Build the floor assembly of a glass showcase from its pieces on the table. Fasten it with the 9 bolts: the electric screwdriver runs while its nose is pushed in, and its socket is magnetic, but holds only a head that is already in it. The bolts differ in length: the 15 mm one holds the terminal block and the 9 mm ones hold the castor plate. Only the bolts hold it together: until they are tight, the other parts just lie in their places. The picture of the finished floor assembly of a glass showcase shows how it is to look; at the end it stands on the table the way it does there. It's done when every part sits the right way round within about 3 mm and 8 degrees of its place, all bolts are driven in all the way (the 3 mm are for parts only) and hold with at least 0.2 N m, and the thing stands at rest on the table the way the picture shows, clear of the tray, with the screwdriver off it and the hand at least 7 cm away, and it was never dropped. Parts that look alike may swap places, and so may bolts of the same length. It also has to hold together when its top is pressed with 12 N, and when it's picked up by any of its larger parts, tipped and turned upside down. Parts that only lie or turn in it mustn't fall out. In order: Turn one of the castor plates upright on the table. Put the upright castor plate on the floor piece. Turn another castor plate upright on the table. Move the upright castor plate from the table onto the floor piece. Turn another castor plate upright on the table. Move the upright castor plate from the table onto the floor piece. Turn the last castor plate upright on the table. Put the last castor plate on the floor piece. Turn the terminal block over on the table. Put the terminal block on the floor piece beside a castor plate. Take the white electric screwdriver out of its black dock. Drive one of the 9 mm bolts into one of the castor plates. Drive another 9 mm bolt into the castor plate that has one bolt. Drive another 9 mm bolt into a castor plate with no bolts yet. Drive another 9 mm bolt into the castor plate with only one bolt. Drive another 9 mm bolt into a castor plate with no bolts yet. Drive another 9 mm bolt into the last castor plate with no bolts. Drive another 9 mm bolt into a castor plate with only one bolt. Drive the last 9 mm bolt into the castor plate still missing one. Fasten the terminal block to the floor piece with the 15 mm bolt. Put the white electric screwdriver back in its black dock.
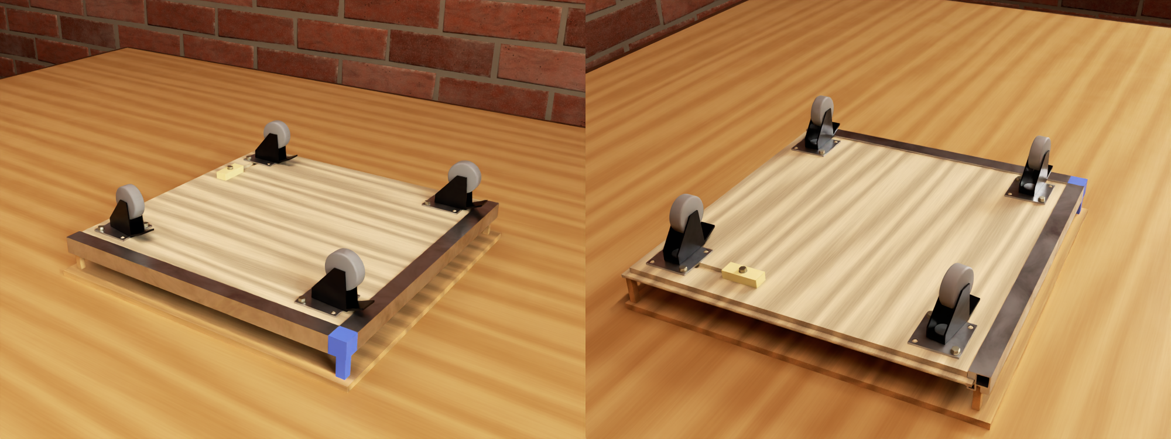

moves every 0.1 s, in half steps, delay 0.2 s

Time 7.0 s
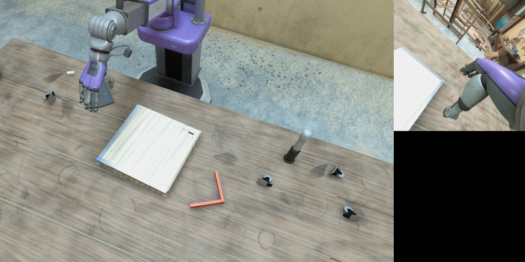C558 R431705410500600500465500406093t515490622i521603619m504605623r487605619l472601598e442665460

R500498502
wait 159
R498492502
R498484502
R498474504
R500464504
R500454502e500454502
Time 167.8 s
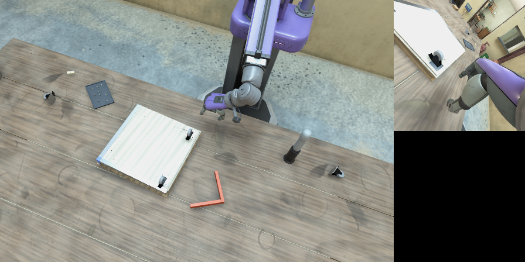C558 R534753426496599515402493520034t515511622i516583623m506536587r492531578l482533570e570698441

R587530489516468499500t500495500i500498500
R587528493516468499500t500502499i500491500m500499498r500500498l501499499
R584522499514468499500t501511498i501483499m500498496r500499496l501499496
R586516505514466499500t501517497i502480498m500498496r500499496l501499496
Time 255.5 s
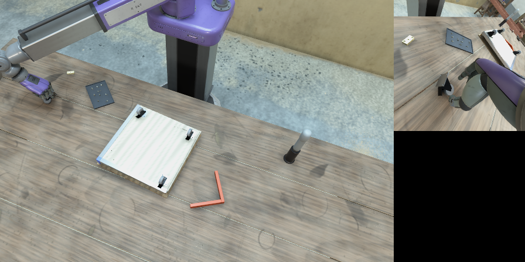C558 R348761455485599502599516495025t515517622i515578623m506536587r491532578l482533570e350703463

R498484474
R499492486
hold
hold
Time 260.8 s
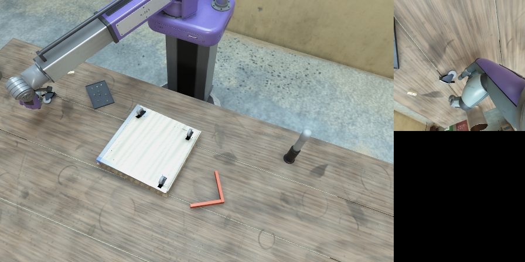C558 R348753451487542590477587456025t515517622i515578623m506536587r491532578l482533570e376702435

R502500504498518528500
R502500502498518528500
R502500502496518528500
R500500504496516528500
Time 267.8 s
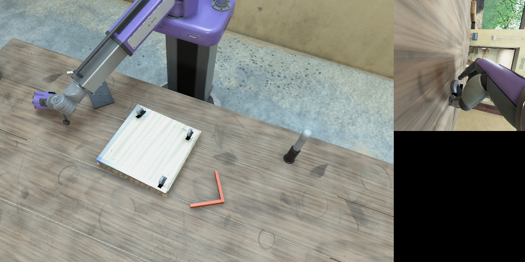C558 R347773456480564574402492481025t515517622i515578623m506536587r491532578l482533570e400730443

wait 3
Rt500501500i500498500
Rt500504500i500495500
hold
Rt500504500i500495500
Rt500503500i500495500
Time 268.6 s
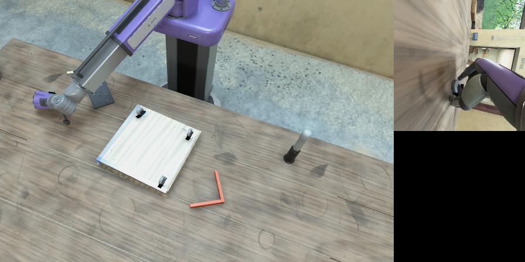C558 R347773456480564574402492481021t515519622i515574623m506536587r491532578l482533570e400730444

Rt500504500i500495500
Rt500504500i500499500
Rt500505500
Rt500505500
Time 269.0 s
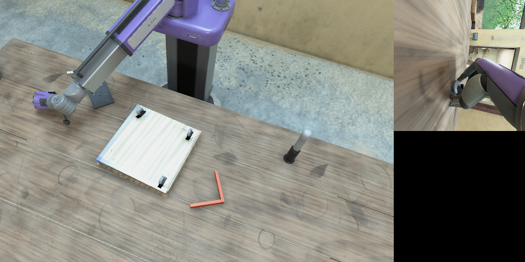C558 R347773456480564574402492481015t515524622i515570623m506536587r491532578l482533570e400730444

Rt500501500i500499500
Rt500508497i501487498m500500499r500499498l501499499
Rt501515495i502479496m500498496r500499496l501499497
Rt501521492i503475494m500498496l502499496
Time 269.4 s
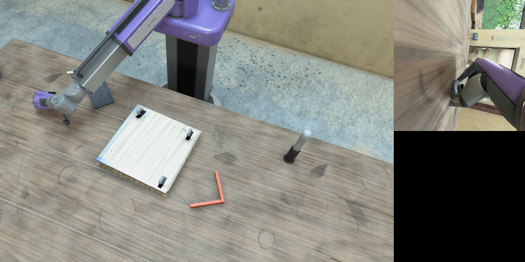C558 R347773456480564574402492481012t515526622i515570623m506536587r491531578l482532570e400730444

Rt502522492i503478494m500498496r500499496l502499496
Rm500498496r500499496l502500496
Rt502521493m500498496r500499496l501499496
Rm500499496r500499496l501499496
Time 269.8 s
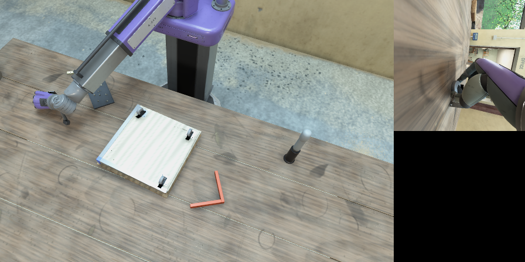C558 R347773456480564574402492481009t515526622i515567623m506534582r491530574l483531565e400730444

Rm501499496r500499496l501499496
Rm501499496r500499496
R500496502m500499496r500499496l500500498
R498492502m500499496r500499496
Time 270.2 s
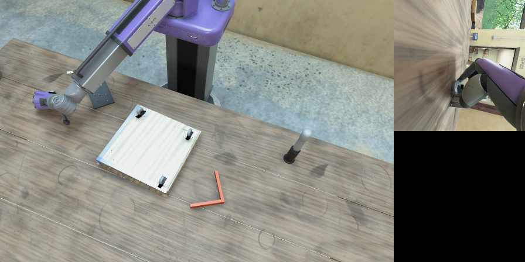C558 R347773456480564574402492481009t515526622i515567623m507532577r492529569l484530560e400730444

R498482502m500500496r500500496l500501499
R500468502l500501499
R500462504496502496500m500500497r500500497
R499462506493502491500m500500498r500500497
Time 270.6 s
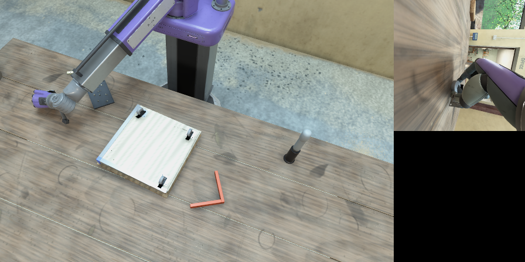C558 R346769456480564574402492481008t515526622i515567623m507532572r492528566l483531557e400726444

R498468506485502485500
R498478506480504478500
R496484506476504474500r500501498
R495490508474502476500
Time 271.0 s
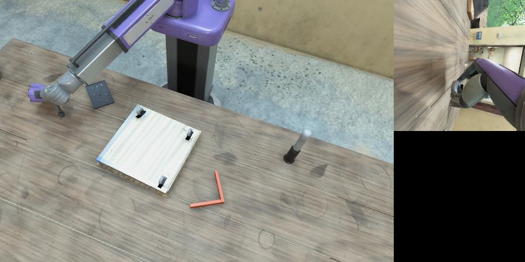C558 R346764457489573567401501483008t515526622i515567623m507532570r492528565l483531557e396716447

R497490508472502478500
R499490508472502478500
R498490506470500477500
R497492508470500479500
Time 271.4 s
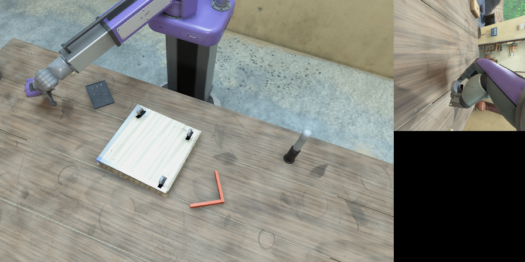C558 R346762458504586551403515483008t515526622i515567623m507532570r492529564l483531557e389706455

R497492510467500481500
R497492510467500483500
R497492510467500485500
R497494508467500487500
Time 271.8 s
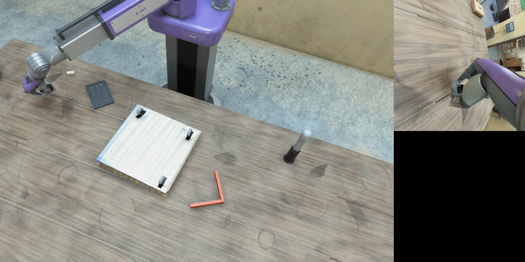C558 R346761458517594530405524478008t515526622i515567623m507532570r492529564l483531557e383701467

R499494510465500487500
R499494510465500489500
R499496510465502491500
R497498508462502493500
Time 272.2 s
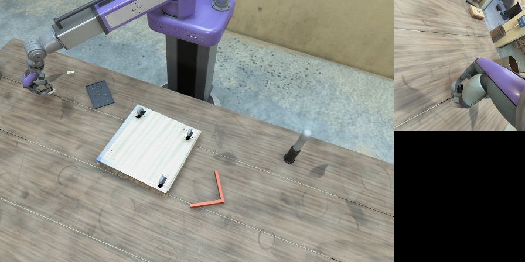C558 R346760459526596506408526471008t515526622i515567623m507532570r492529564l483531557e379699479

R497500508462504493500
R499500510464504495500
R501500510464506497500
R501500510464508497500
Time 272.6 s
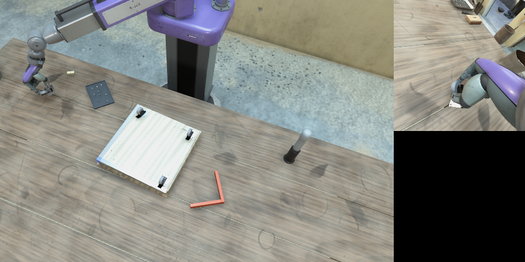C558 R345760460530593480408522467008t515526622i515567623m507532570r492529564l483531557e378702492

R501500510464508499500
R501500510464510501500
R501500510466512501500
R503504508466514501500
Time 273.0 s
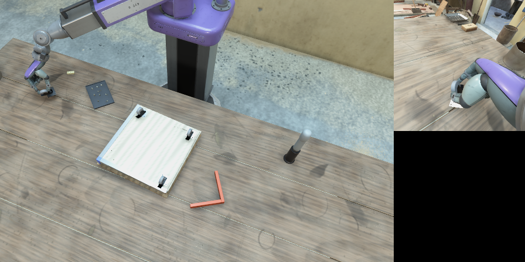C558 R345760461529584454407514467008t515526622i515567623m507532570r492529564l483531557e379708503

R501504508468516501500
R501506508468518501500
R501506510468520503500
R503506508470522503500
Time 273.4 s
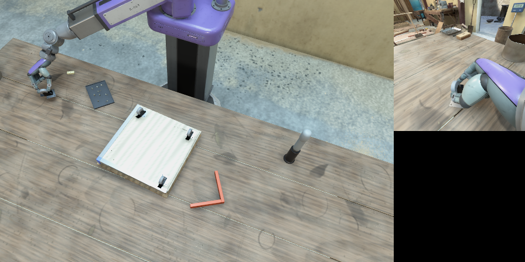C558 R345760462521570432403506476008t515526622i515567623m507532570r492529564l483531557e384716510

R503510508474520502500
R503516506478518500500
R502520504486514501500
R502524500
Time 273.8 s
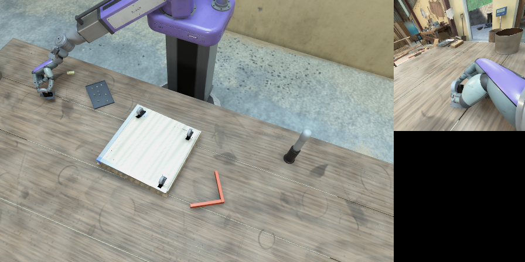C558 R345762463509556418401501490008t515526622i515567623m507532570r492529564l483531557e390725514

R502522500498502500500
R502514500
R502508500
hold
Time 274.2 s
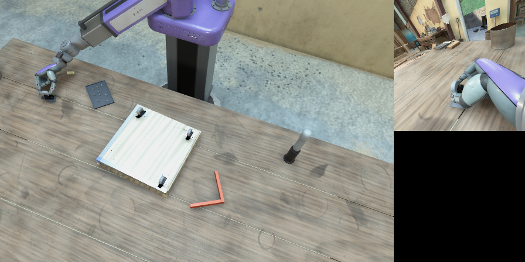C558 R345767463506553416400500493008t515526622i515567623m507532570r492529564l483531557e391730514

R500502498
hold
hold
hold
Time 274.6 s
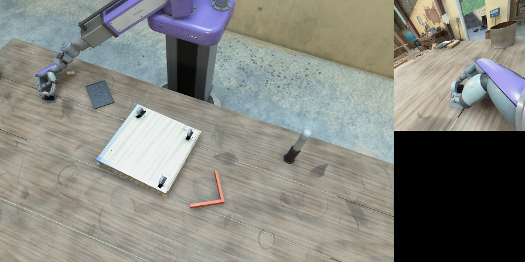C558 R345767463506553416400500493008t515526622i515567623m507532570r492529564l483531557e391731514

hold
Rt501517494i503482496
Rt500507498i501493499r500500499
Rt500499500i500501500r500500499l500500499
Rr499500500l499500500
Rt501499500r499500500l500500501
Ri500501500r500500501l501500501
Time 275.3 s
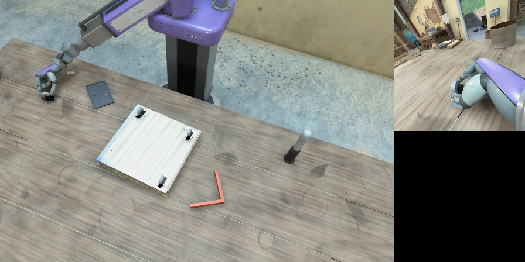C558 R345767463506553416400500493011t515525622i515569623m507532570r492529564l483531556e391731514

Rt500498500i500502500r501500500l501500500
Rt500493500i500507500m500500503r500500503l501500503
Ri500508500m500499507r499501505l500500505
Ri500505500m499502510r499501505l500501510
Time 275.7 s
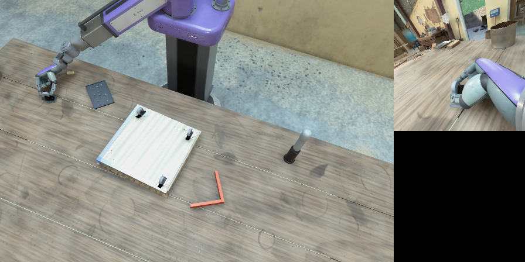C558 R345767463506553416400500493013t515523622i515571623m507532570r492529565l483531557e391731514

Ri500502500m499503509l500500505
Rm499503508r500501503l500500503
Rm500503506r500501503l500500505
Rm500501503r500501503
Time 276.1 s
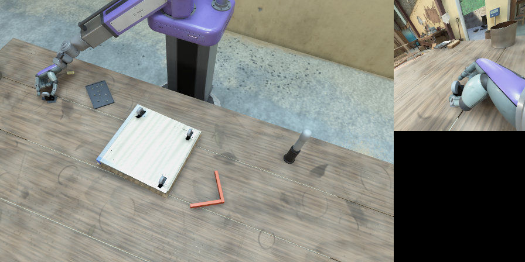C558 R345767463506553416400500493023t515517622i515578623m506534581r491530572l482531564e391731514

Rm500501502r500501503
Rr500500502l500501502
Rm500501501r500500502l500501502
Rl500501502
R500498502l500501502
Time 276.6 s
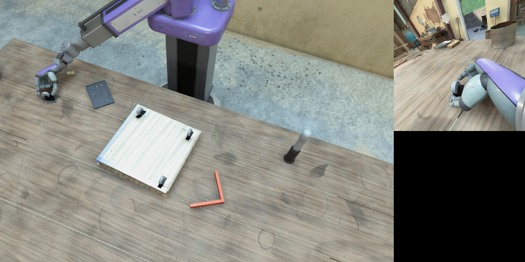C558 R345767463506553416400500493025t515517622i515578623m506536586r492531578l482532569e391731514

R502494504
R501486510
R498472518
R498462528
R499462540
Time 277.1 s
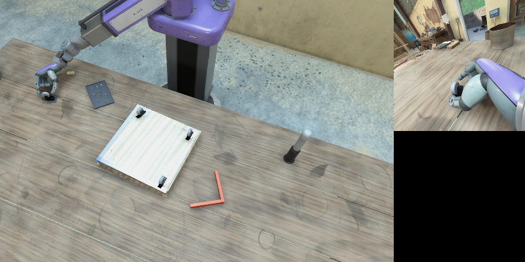C558 R345765465506553416400500493025t515517622i515578623m506536586r492531578l482532570e391728516

R500468546
R502476544
R503486536
R502494520
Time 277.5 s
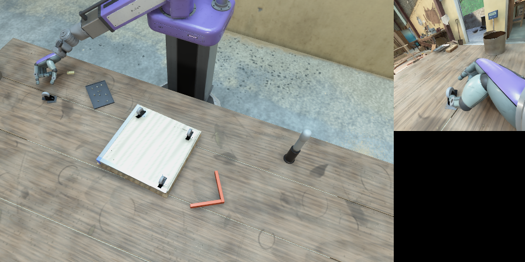C558 R345758474506553416400500493025t515517622i515578623m506536586r492531578l482532570e392722523

hold
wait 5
Rt500499500i500503500m500501502
Rt500492501i501510499m499508514
Rt500482501i502518498m497530531
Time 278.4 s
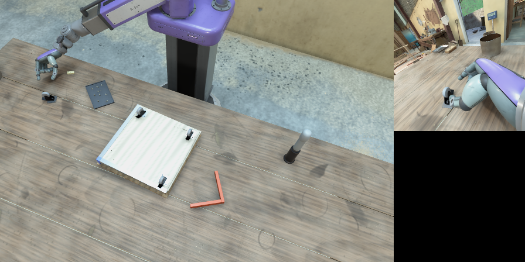C558 R345757477506553416400500493026t515517622i515578623m506537587r492531578l482532570e392722525

Rt500477500i506521496m497548533
Rt500481499i506516497m500553521
Ri506508498m503539507
Rm503523500
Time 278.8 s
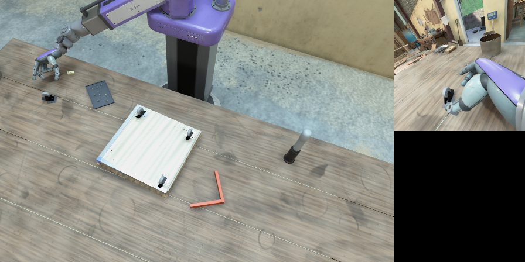C558 R345757477506553416400500493082t515494623i520601620m504582623r492531578l482532570e392722525

hold
hold
Rt500501500m500500499
R500498498502498504500t500505500i500496501m500496500
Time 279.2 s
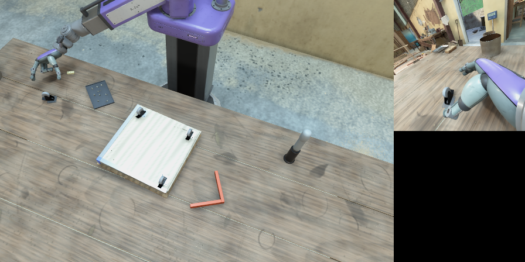C558 R345757477506553416400500493093t515490622i524603619m506605623r492531578l482532570e392722525

R498498496505494506500t500508500i500493502m500492500
R499498494511488511500t500510500i500491503m500490500
R499498492517482515500t500510500m500489500
R499496490520480520500t500511500i500493502m500489500
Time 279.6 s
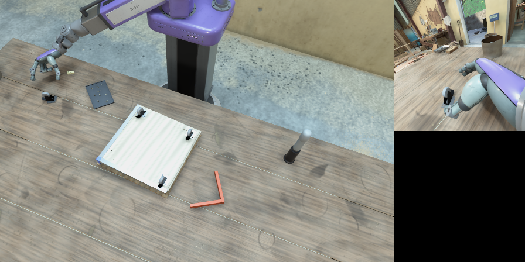C558 R345757476508557418401496488084t515498622i524597621m506597623r492531578l482532570e391721525

R499496490520480520500t500511500i500492501m500489500
R499496490520480520500t500510500i500490501m500489500
R499496488520478522500t500507500i500489500m500489500
R499496488518478522500t500505500i500490500m500495500
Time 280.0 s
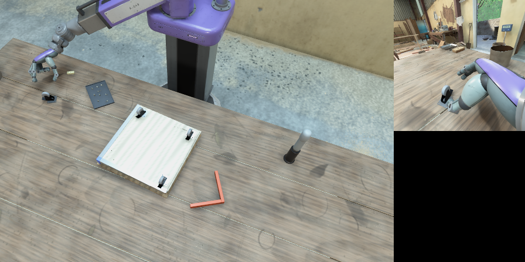C558 R345757474510570430405485472059t515511622i524586623m506583623r492531578l482532570e388718523

R499496488518478520500t500505500i500496500m500496500
R501498488520478520500t500505500i500496500
R501498488520476520500t500501499i500496500m500495499r500500499l501500500
R501496490518476520500t501511497i499490499m500491498r500499496l501500497
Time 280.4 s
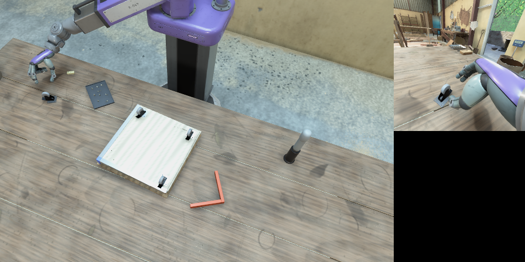C558 R345757472509581442414476454045t515518622i524578623m506576623r492531578l482532570e385715520

R501496490518478520500t502522494i499486498m500487496l502499496
R501498488518478520500t500499501i500503500m500504501r500500501l500500501
R501498488518476520500i501508501
R501498488518476520500
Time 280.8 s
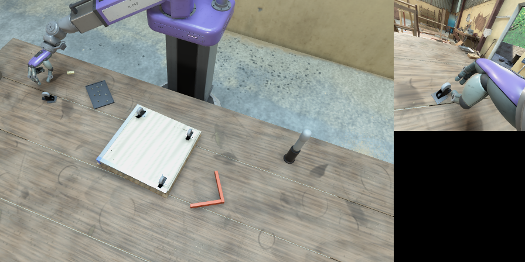C558 R344757470505590456428472436020t516532619i523567622m506567621r492531576l482531567e383712517

R501496488518476520500
R503496488518476520500
R503498488517476517500
R501498488517476517500
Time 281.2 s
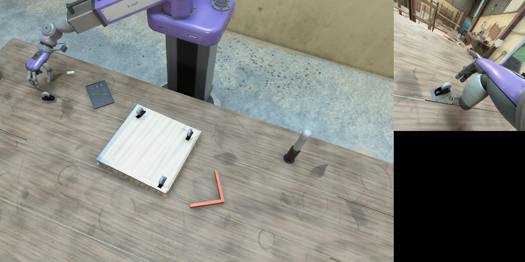C558 R344757468498595469445473421042t515519622i524576623m506576623r492531578l482532570e381709513

R501498490516476519500
R503500490518474520500
R503500488519474518500
R501500488517474517500
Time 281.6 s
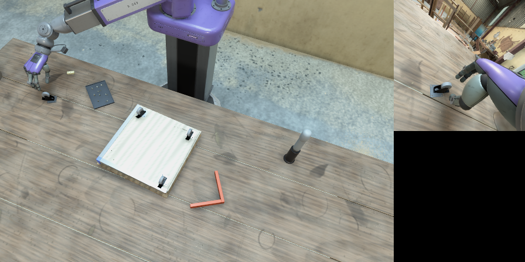C558 R344757466489597480464478409042t515519622i524576623m506576623r492531578l482532570e380707509

R501498490517474517500
R501498490517474517500
R503498488517474517500
R503498490517476515500
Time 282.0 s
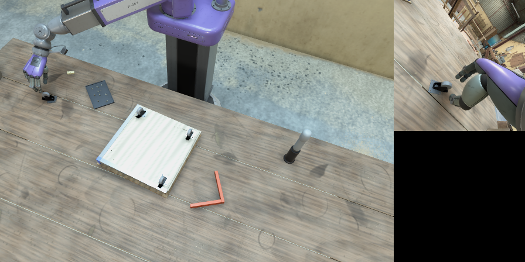C558 R344757464479597490486487402042t515519622i524576623m506576623r492531578l482532570e378704504

R503498490517476515500
R503498492513480513500
R502498494507486509500
R502498498504492504500
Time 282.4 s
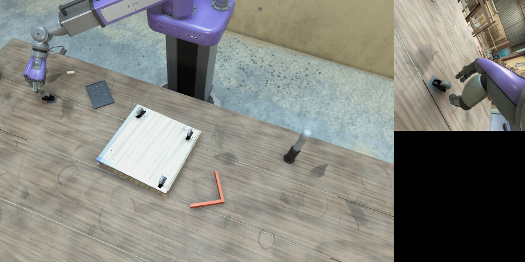C558 R344757462469595497504498400042t515519622i524576623m506576623r492531578l482532570e378702499

hold
R500498500
hold
hold
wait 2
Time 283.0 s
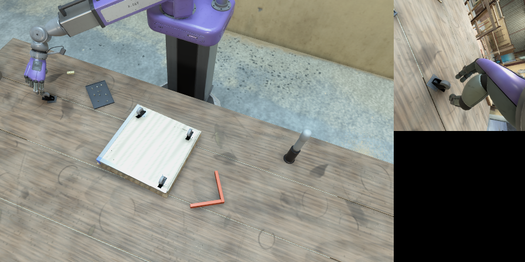C558 R344757462467594497507499400042t515519622i524576623m506576623r492531578l482532570e378702499

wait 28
R504502500
R512510499
R520520498
R528528498500500502500
R524534498
R508538497
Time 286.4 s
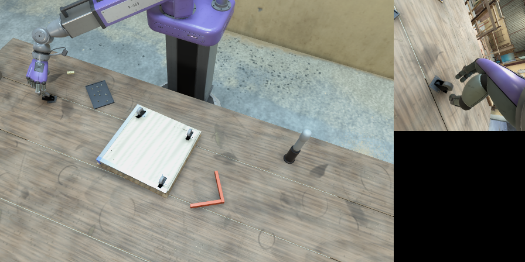C558 R347760462467594497507499400042t515519622i524576623m506576623r492531578l482532570e382705499

R496538498
R492530499
R494520501
R498514500
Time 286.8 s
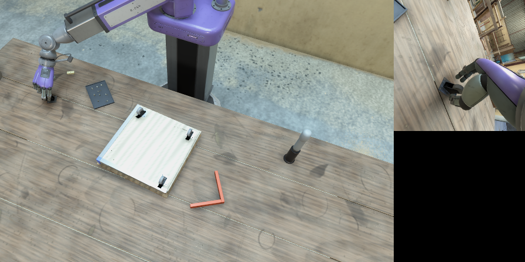C558 R348768461466594497507499400042t515519622i524576623m506576623r492531578l482532570e382712498

R500508500
hold
hold
hold
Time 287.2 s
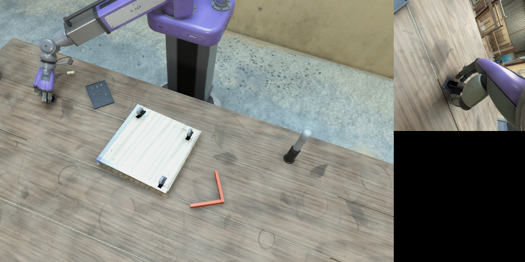C558 R348771461467594497507499400042t515519622i524576623m506576623r492531578l482532570e381714498

R500498500
Rt500503500i500497500m500498500
Rt500506500i500493500m500495500
Rt500506500m500494500
Rt500505500i500493500m500494500
Rt500504500i500493500m500494500
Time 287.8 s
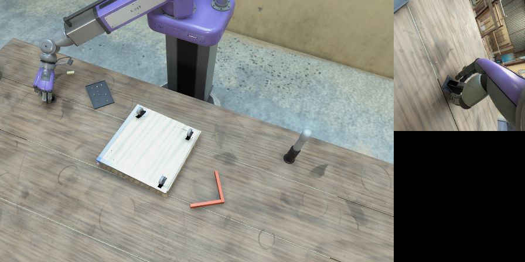C558 R348771461466594497507499400032t515524622i524570623m506572623r492531578l482532570e381714498

Rt499504500i500493500m500494500
Rt499505500i500493499m500494500
Rt500505500i500494499m500494500
Rt500505500i500499500m500494500
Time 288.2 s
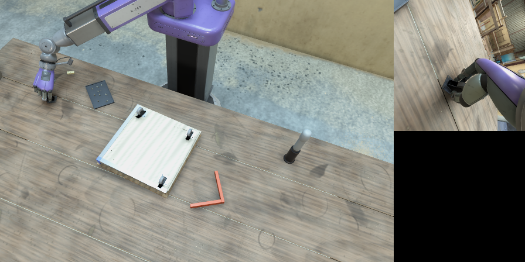C558 R348771461466594497507499400019t515529622i524562623m506564623r492531578l482532570e381714498

Rt500505500i500501500m500494500
Rt500503499i500498500m500498499
Rt501509496i499494498m500495497r500500498l501500499
Rt502516494i498491498m499492496r500499496l501499496
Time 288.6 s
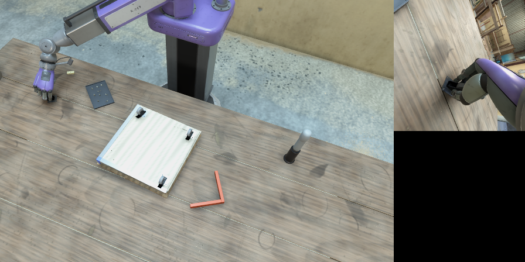C558 R348771461466594497507499400013t515532623i524561623m506560624r492531578l482532570e381714498

Rt502518493i498491498m499491496l502499496
Rr500499496l502499496
Rt502518493i499491497m500491496r500499496l502500496
Rr500499496l501499496
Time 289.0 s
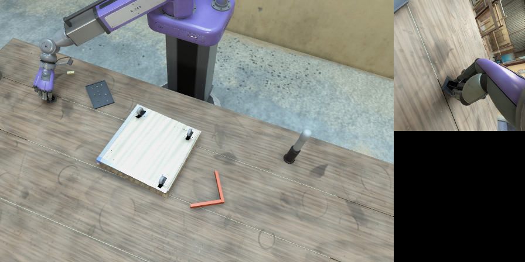C558 R348771461467594497507499400011t515533622i523559622m506559623r492530575l483531566e381714498

Rr500499496l501499496
R500496500r500499496l500500497
R500492500r500499496
R502478500r500499496l500500498
